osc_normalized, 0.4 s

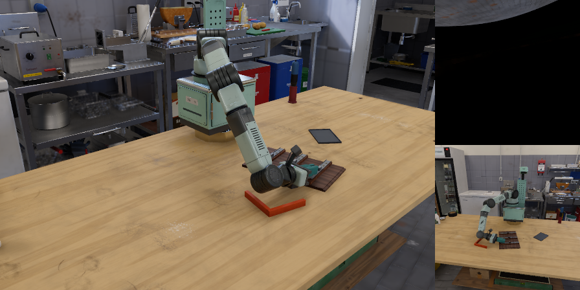R 523 -41 44, 2 98 -17, -100 3 1, 5. Camera 1220 -1065 647, -69 60 -40, 66 75 0

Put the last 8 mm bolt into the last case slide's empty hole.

[-0.001, 0.001, -0.014, 0.000, 0.000, 0.000, 0.91]
